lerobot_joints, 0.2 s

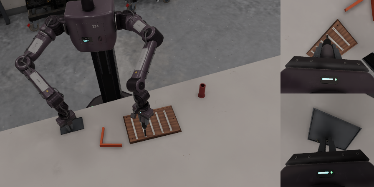R joints 71 36 -94 79 -70 -13 92, 511 -188 775, 2 1 -100, -63 78 0, 9. L joints 106 30 -129 66 -66 25 87, 609 280 928, 1 -1 -100, -65 -76 0, 31. Torso joints 739. Base. Camera 1642 324 2324, -66 -3 -75, 3 100 -7
{"right_j1.pos": 70.6, "right_j2.pos": 35.7, "right_j3.pos": -94.4, "right_j4.pos": 78.8, "right_j5.pos": -70.2, "right_j6.pos": -12.5, "right_j7.pos": 92.3, "right_grip.pos": 8, "left_j1.pos": 105.9, "left_j2.pos": 29.6, "left_j3.pos": -128.9, "left_j4.pos": 65.7, "left_j5.pos": -66.0, "left_j6.pos": 24.7, "left_j7.pos": 86.8, "left_grip.pos": 29, "t1.pos": 739.0, "forward.pos": 0.0, "left.pos": 0.0, "turn_left.pos": 0.0}

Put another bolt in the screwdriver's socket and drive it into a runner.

{"right_j1.pos": 70.6, "right_j2.pos": 35.7, "right_j3.pos": -94.4, "right_j4.pos": 78.8, "right_j5.pos": -70.2, "right_j6.pos": -12.5, "right_j7.pos": 92.3, "right_grip.pos": 6, "left_j1.pos": 106.0, "left_j2.pos": 29.8, "left_j3.pos": -128.8, "left_j4.pos": 66.0, "left_j5.pos": -65.8, "left_j6.pos": 24.6, "left_j7.pos": 86.9, "left_grip.pos": 0, "t1.pos": 739.1, "forward.pos": 0.0, "left.pos": 0.0, "turn_left.pos": 0.0}
